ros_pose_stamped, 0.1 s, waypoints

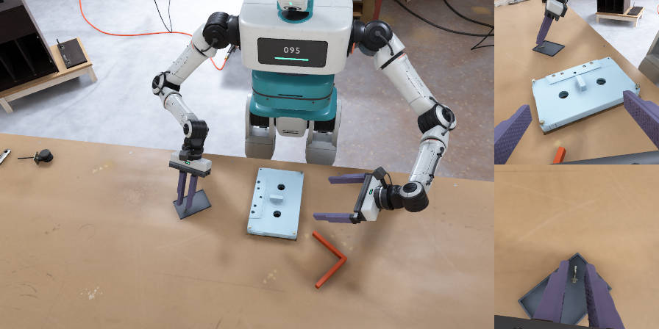R 474 -315 42, 57 -14 -81, -24 -97 0, 23. L 469 141 157, -23 -82 -53, -96 27 -1, 128. Base. Camera 1151 72 1210, -59 -14 -80, -16 99 -5
right_pose: {position: {x: 0.4736, y: -0.3148, z: 0.0417}, orientation: {x: 0.944, y: -0.114, z: 0.308, w: 0.037}}
right_gripper: {position: 0.0227}
left_pose: {position: {x: 0.4691, y: 0.1413, z: 0.1570}, orientation: {x: 0.527, y: -0.698, z: 0.295, w: 0.384}}
left_gripper: {position: 0.1279}
base: {forward: 0.0000, left: 0.0000, turn_left: 0.000}

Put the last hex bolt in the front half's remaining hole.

right_pose: {position: {x: 0.4740, y: -0.3145, z: 0.0417}, orientation: {x: 0.944, y: -0.110, z: 0.308, w: 0.035}}
right_gripper: {position: 0.0167}
left_pose: {position: {x: 0.4690, y: 0.1413, z: 0.1574}, orientation: {x: 0.525, y: -0.700, z: 0.295, w: 0.385}}
